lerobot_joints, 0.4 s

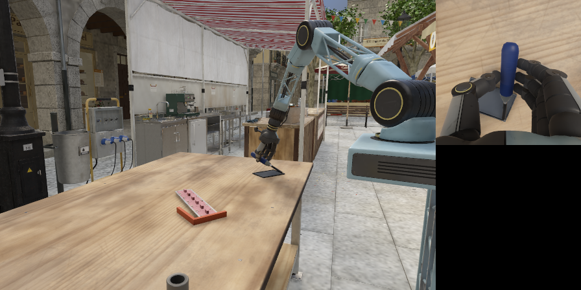R joints 38 53 -5 89 38 25 25, 715 -510 833, 36 -6 -93, -16 -99 1, 25, tips 0 -26 175, 30 23 178, 0 22 178, -30 21 178. Torso joints 516. Base. Camera 82 1012 1177, 51 -84 -16, -86 -52 0
{"j1.pos": 38.0, "j2.pos": 52.7, "j3.pos": -5.3, "j4.pos": 89.0, "j5.pos": 38.0, "j6.pos": 24.7, "j7.pos": 25.4, "grip.pos": 16, "thumb_x.pos": 0.0, "thumb_y.pos": -26.3, "thumb_z.pos": 175.4, "index_x.pos": 30.3, "index_y.pos": 23.1, "index_z.pos": 178.1, "middle_x.pos": 0.0, "middle_y.pos": 22.1, "middle_z.pos": 178.1, "ring_x.pos": -30.3, "ring_y.pos": 21.2, "ring_z.pos": 178.0, "t1.pos": 515.9, "forward.pos": 0.0, "left.pos": 0.0, "turn_left.pos": 0.0}

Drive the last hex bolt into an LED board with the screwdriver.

{"j1.pos": 38.5, "j2.pos": 52.4, "j3.pos": -4.8, "j4.pos": 89.9, "j5.pos": 38.2, "j6.pos": 24.0, "j7.pos": 24.7, "grip.pos": 7, "thumb_x.pos": 0.0, "thumb_y.pos": -0.3, "thumb_z.pos": 164.5, "index_x.pos": 30.3, "index_y.pos": 8.1, "index_z.pos": 173.1, "middle_x.pos": 0.0, "middle_y.pos": 7.2, "middle_z.pos": 173.1, "ring_x.pos": -30.3, "ring_y.pos": 6.8, "ring_z.pos": 172.9, "t1.pos": 515.8, "forward.pos": -0.1, "left.pos": 0.0, "turn_left.pos": 0.0}
